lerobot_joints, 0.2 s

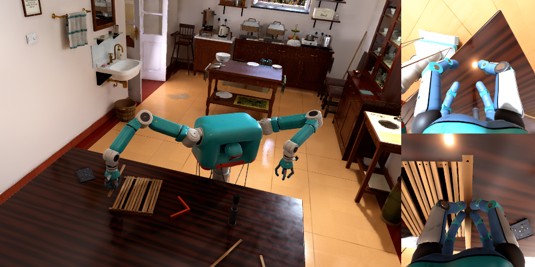R joints 66 130 -111 81 126 -60 112, 118 -771 888, 0 -1 -100, -94 -33 1, 14, tips 0 -13 121, 14 0 122, 0 14 122, -15 0 122. L joints 112 75 -106 131 -77 67 126, 354 252 931, 1 0 -100, 57 82 0, 50, tips 0 32 124, 32 0 123, 0 -32 123, -32 0 123. Torso joints 382. Base. Camera 1569 -900 2069, -79 36 -49, 37 93 8
{"right_j1.pos": 65.7, "right_j2.pos": 129.6, "right_j3.pos": -110.5, "right_j4.pos": 81.4, "right_j5.pos": 125.9, "right_j6.pos": -60.0, "right_j7.pos": 111.6, "right_grip.pos": 11, "right_thumb_x.pos": 0.0, "right_thumb_y.pos": -13.3, "right_thumb_z.pos": 120.9, "right_index_x.pos": 13.6, "right_index_y.pos": 0.0, "right_index_z.pos": 121.8, "right_middle_x.pos": 0.0, "right_middle_y.pos": 13.7, "right_middle_z.pos": 121.8, "right_ring_x.pos": -15.5, "right_ring_y.pos": 0.0, "right_ring_z.pos": 121.7, "left_j1.pos": 111.8, "left_j2.pos": 75.5, "left_j3.pos": -106.1, "left_j4.pos": 131.2, "left_j5.pos": -77.1, "left_j6.pos": 67.2, "left_j7.pos": 125.8, "left_grip.pos": 40, "left_thumb_x.pos": 0.0, "left_thumb_y.pos": 31.7, "left_thumb_z.pos": 123.7, "left_index_x.pos": 31.7, "left_index_y.pos": 0.0, "left_index_z.pos": 123.2, "left_middle_x.pos": 0.0, "left_middle_y.pos": -31.8, "left_middle_z.pos": 123.1, "left_ring_x.pos": -31.6, "left_ring_y.pos": 0.0, "left_ring_z.pos": 123.5, "t1.pos": 382.1, "forward.pos": 0.0, "left.pos": 0.0, "turn_left.pos": 0.0}

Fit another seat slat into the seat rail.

{"right_j1.pos": 65.6, "right_j2.pos": 128.7, "right_j3.pos": -109.8, "right_j4.pos": 81.3, "right_j5.pos": 125.6, "right_j6.pos": -60.0, "right_j7.pos": 112.4, "right_grip.pos": 0, "right_thumb_x.pos": 0.0, "right_thumb_y.pos": 0.1, "right_thumb_z.pos": 113.2, "right_index_x.pos": -7.8, "right_index_y.pos": 0.0, "right_index_z.pos": 107.6, "right_middle_x.pos": 0.0, "right_middle_y.pos": -8.8, "right_middle_z.pos": 107.2, "right_ring_x.pos": 7.0, "right_ring_y.pos": 0.0, "right_ring_z.pos": 108.0, "left_j1.pos": 112.8, "left_j2.pos": 75.9, "left_j3.pos": -107.7, "left_j4.pos": 131.7, "left_j5.pos": -77.0, "left_j6.pos": 66.6, "left_j7.pos": 125.9, "left_grip.pos": 40, "left_thumb_x.pos": 0.0, "left_thumb_y.pos": 31.8, "left_thumb_z.pos": 123.7, "left_index_x.pos": 31.7, "left_index_y.pos": 0.0, "left_index_z.pos": 123.1, "left_middle_x.pos": 0.0, "left_middle_y.pos": -31.9, "left_middle_z.pos": 123.1, "left_ring_x.pos": -31.7, "left_ring_y.pos": 0.0, "left_ring_z.pos": 123.4, "t1.pos": 382.7, "forward.pos": 0.0, "left.pos": 0.0, "turn_left.pos": 0.0}
